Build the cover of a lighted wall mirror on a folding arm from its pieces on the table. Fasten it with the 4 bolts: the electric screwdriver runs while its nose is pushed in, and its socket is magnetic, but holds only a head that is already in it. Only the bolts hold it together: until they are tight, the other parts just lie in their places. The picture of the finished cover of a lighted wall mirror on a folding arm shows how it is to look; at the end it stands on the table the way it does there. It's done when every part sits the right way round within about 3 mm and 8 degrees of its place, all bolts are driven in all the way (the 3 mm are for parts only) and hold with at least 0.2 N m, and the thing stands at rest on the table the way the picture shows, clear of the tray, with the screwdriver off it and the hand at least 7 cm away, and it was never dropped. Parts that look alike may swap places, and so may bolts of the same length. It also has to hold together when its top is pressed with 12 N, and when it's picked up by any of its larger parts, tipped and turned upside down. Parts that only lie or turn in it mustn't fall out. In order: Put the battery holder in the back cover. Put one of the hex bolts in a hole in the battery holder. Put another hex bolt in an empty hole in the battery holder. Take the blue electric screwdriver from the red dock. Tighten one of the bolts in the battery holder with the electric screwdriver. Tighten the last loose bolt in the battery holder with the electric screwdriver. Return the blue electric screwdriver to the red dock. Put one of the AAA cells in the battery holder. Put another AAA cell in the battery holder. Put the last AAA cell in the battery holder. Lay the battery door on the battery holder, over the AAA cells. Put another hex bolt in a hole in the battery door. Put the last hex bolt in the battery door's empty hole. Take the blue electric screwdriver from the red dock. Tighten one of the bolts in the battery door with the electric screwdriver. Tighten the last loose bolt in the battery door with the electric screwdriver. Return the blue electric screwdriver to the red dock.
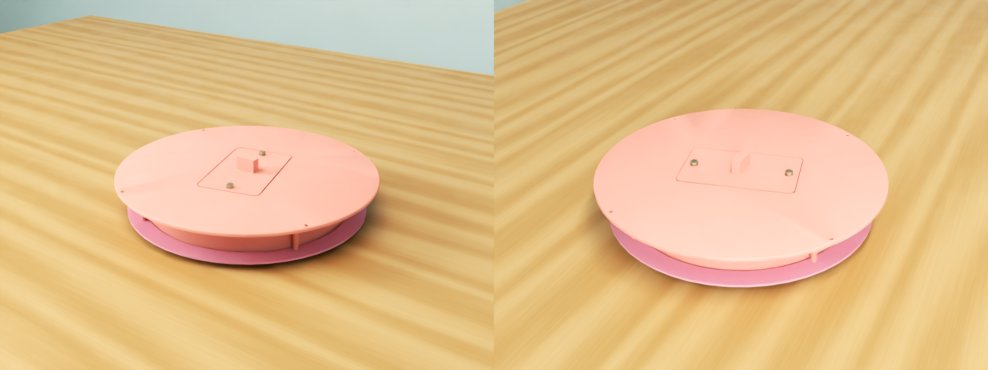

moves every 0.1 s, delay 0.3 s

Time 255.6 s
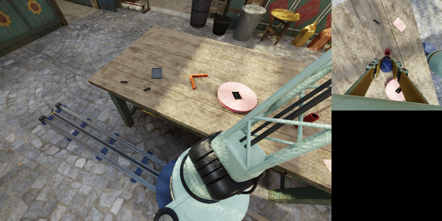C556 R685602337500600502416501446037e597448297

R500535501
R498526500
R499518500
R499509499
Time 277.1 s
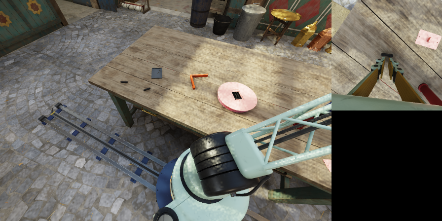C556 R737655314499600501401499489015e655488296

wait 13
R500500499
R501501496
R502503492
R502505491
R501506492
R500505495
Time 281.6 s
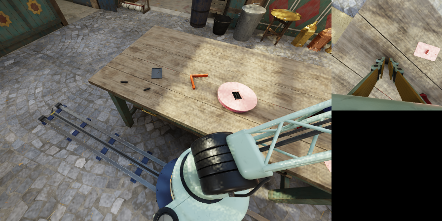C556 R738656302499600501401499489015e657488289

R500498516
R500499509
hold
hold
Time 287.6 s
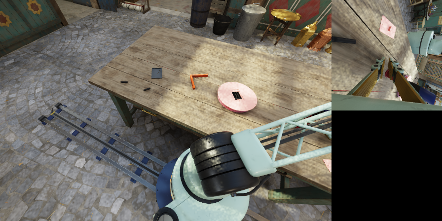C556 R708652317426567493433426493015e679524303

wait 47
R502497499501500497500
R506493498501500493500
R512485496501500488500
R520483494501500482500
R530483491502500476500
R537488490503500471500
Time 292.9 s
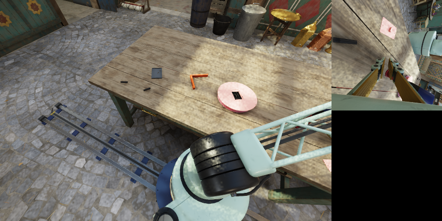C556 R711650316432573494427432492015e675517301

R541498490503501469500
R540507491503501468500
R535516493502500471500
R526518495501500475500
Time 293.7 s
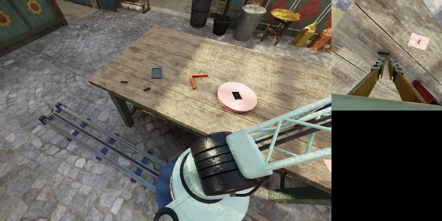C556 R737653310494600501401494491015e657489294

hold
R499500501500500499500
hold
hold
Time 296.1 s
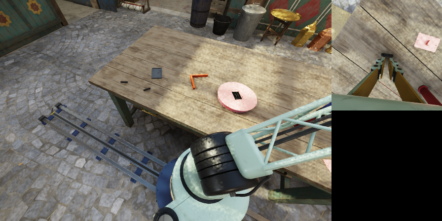C556 R737654310499600501400499491015e655487294

R502505490
R502506492500499500500
R501506495
R500504499
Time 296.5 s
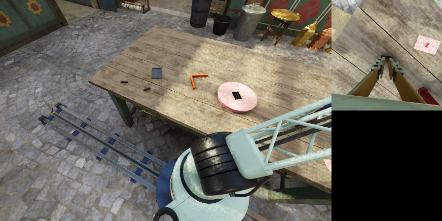C556 R738655307499600501400499490015e656488292

hold
hold
hold
hold
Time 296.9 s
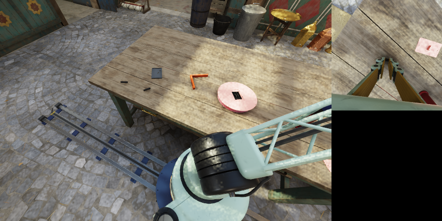C556 R738657306499600501401499490015e657489291

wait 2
R500501498
R500501496
R500501493
R500501492
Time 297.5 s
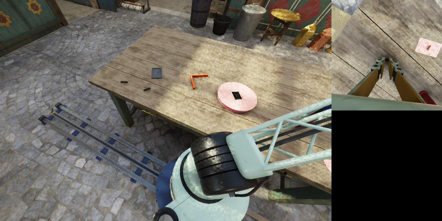C556 R738657306499600501401499490015e657489291

R501502490
R501502490
R500502492
R500502495
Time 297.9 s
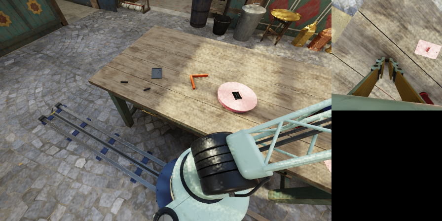C556 R739657303499600501401499489015e657489289

hold
hold
hold
R499501499
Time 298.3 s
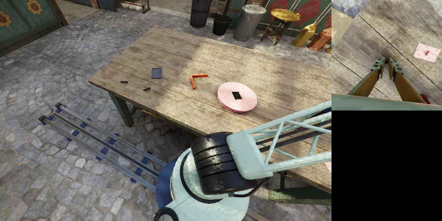C556 R739657300499600502401499490015e657489288

R499499501
R500497503
R500495510
R499494516
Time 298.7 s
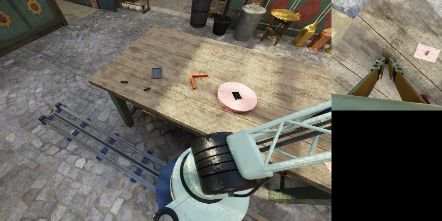C556 R739657300499600501401499490015e657488288

R499496517
R499498513
R499499507
hold
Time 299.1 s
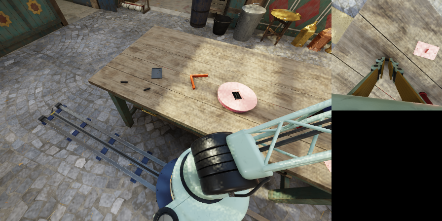C556 R738655305499600501401499490015e656488291

hold
hold
hold
hold
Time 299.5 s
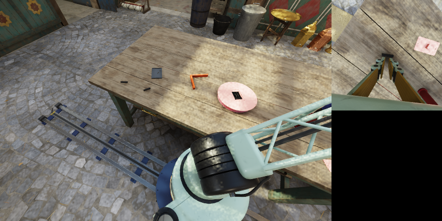C556 R738654307499600501401499490015e656488292

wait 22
R500500500500500500504
hold
R500500498500500500515
R501500495
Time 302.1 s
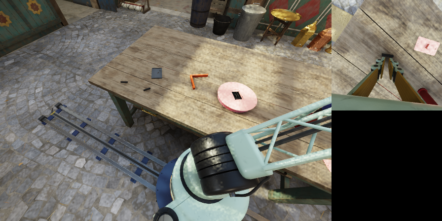C556 R738654307499600501401499490019e656488292

R501501491500500500519
R501500488
R500500487500500500519
R501499487
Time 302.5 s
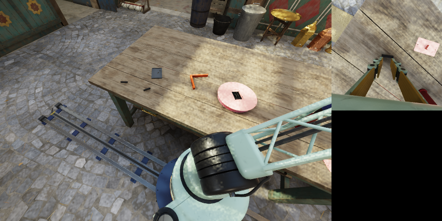C556 R738654305499600501401499490044e656488291

R501499488500500500506
R501499491
R501499494
hold
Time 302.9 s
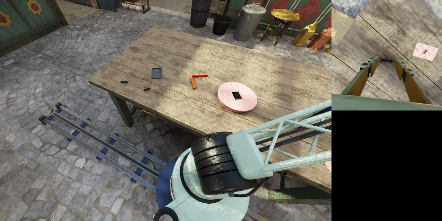C556 R739654300499600502401499490068e656487287

R500500499
hold
hold
hold
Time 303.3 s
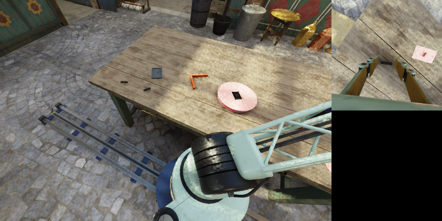C556 R739654298499600502401499490068e656487286

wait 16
R500500500500500500494
R500501500
R500504500500499500489
R500507500
R501509499
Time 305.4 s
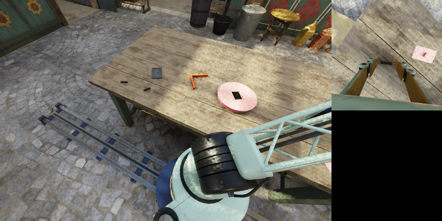C556 R739654298499600501401499490062e656487286

R501506499
R500503500
hold
R500500500500500500493
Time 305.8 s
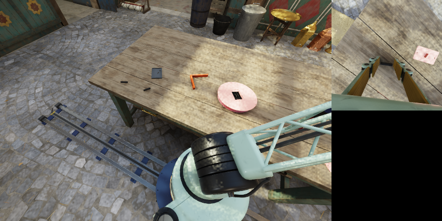C556 R739657298499600501401499489057e658489287

hold
R500501500
hold
R500501500500500500494
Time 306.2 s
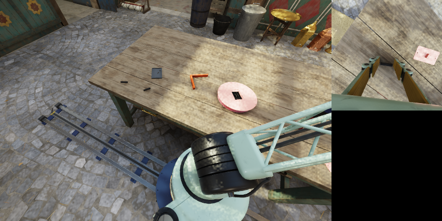C556 R739657298499600501401499489050e658489287

R500500500
hold
hold
hold
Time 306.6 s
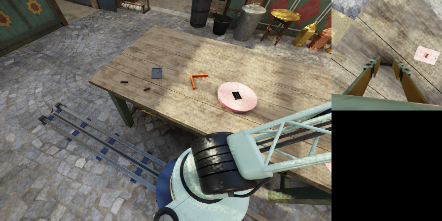C556 R739657298499600502401499489048e658489287

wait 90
R500499500
R500497500
R500492501
R499486501499499500500
R499477501499498500500
R498469502499496500500
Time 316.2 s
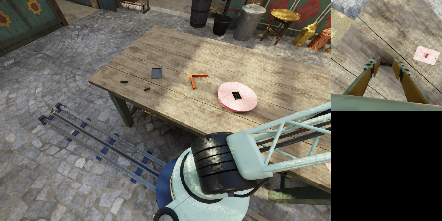C556 R739657298499600502401499489048e657488287

R497461503499494501500
R495457504498492501500
R493454505498491501500
R489453508497491501500
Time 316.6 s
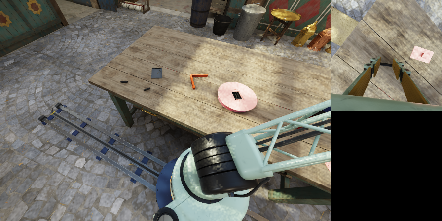C556 R738644299499600500401500483048e651482287

R485453511497491501500
R481454513497490501500
R477458514498490501500
R474462517498490502500
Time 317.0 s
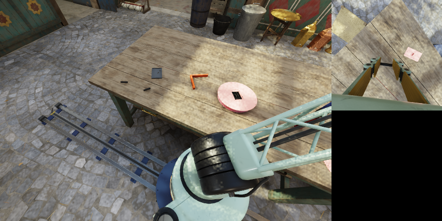C556 R734624302500600497404499470048e639471288

R470464520498490502500
R468466523497490502500
R465470524498490501500
R464474525498490501500
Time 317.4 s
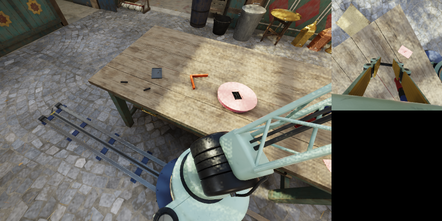C556 R723608309501600494410498457048e624461291

R462478524498490501500
R461481527498490501500
R460483527498490502500
R458484527498491502500
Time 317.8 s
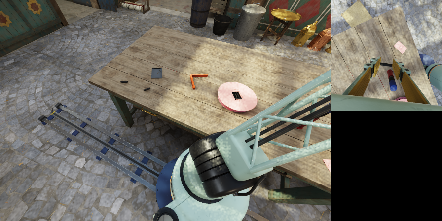C556 R711597317503600491416498446048e609453294

R457486527499491501500
R457489528499490501500
R458491529499490501500
R459494529499490501500
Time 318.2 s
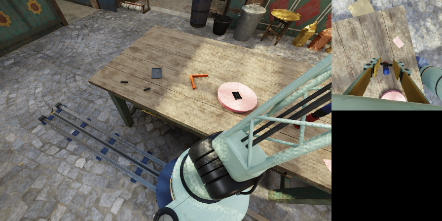C556 R694590328505599488424496435048e594447297

R457496528499490501500
R456499528499490501500
R456502529499490501500
R457503529499490501500
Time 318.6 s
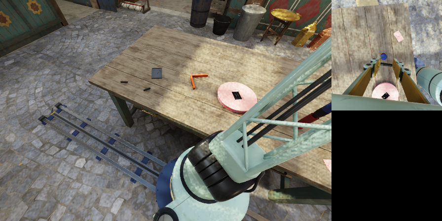C556 R677586339509599486435495424048e580443298

R457506528500491501500
R457508528500491501500
R458511528500490501500
R458513529500490501500
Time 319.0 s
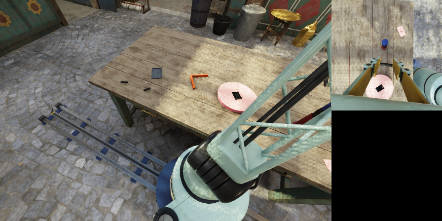C556 R659587351513598484446494416048e570440300

R459516529500490500500
R459518528500490500500
R461522527500490501500
R463526525500490501500
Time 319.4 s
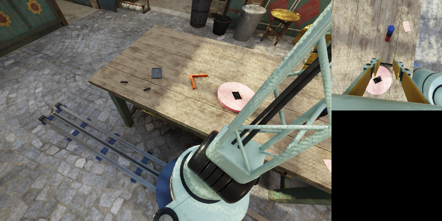C556 R642591362517597484459493409048e564440303

R465530523500490501500
R465533521501490500500
R468536520501490500500
R472539518501490500500
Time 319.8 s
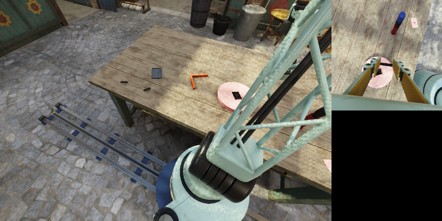C556 R626600373521597485472491404048e561441311

R477542516501490500500
R481546512501489500500
R485547509501490500500
R489548507501490500500
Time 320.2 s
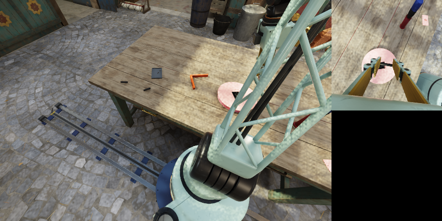C556 R614615381526596487486490402048e560445324

R492543505501491500500
R495536504501493500500
R496527503501495500500
R498519502501496500500
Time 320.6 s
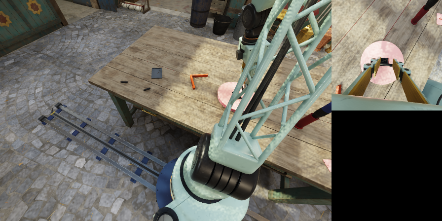C556 R608636385529595490501489401048e563452340

R498509500
hold
R500501500
hold
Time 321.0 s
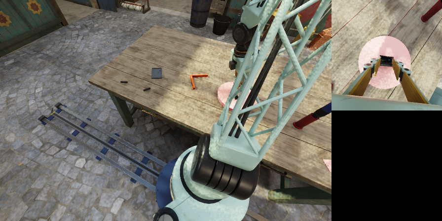C556 R607645386530595492507490401048e565456347

hold
hold
hold
hold
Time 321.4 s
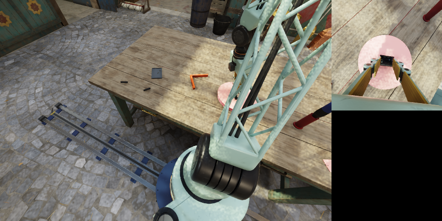C556 R607645386530595493507491401048e565457347

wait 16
R500503500
R500506499
R500508499
R500506500500500499500
R500505500
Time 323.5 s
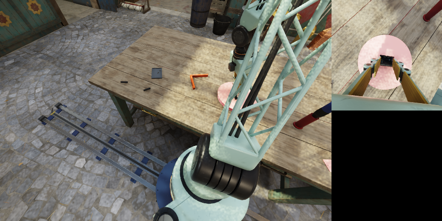C556 R607647385530595493507490401048e565457349

R500503501
hold
R500500502
hold
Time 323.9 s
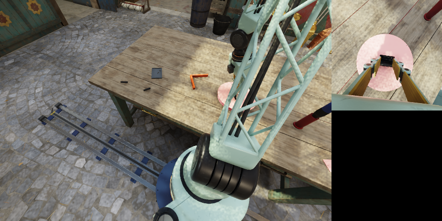C556 R607649385531595493507490401048e566459351

R500501501501500500500
R500501500503500500500
R500501500504500500500
R500501499505500501500
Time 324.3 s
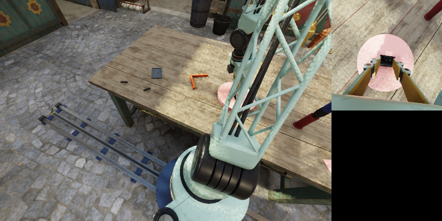C556 R607649386531595493506491401048e566459351

R500501499504500501500
R500500499503500501500
R499501499502500500500
hold
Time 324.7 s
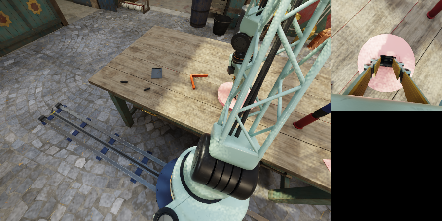C556 R608649386530595499507497400048e567458349

R500500500
hold
hold
hold
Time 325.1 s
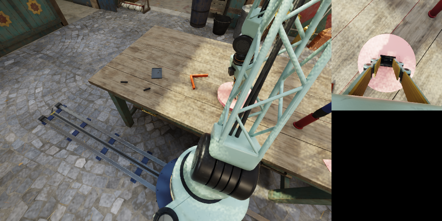C556 R607649386530595501507499400048e567457348

R500500500500500500514
R500500500500500500505
hold
hold
hold
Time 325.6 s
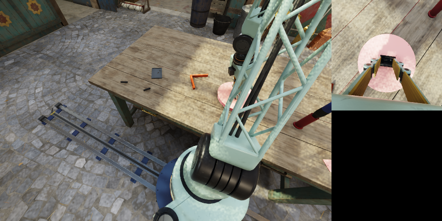C556 R608649386530595501507499400054e567457348

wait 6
R500500500500500499503
R501499499500500497503
R502499499500500495485
R502498500500500495500
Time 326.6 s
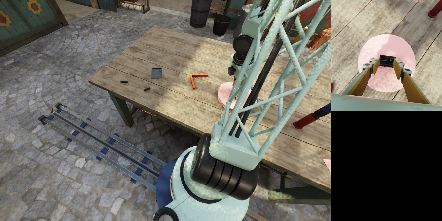C556 R608649386531595501507499400053e567457349

R502499501500500496472
R501501500
R500503500
R500504500
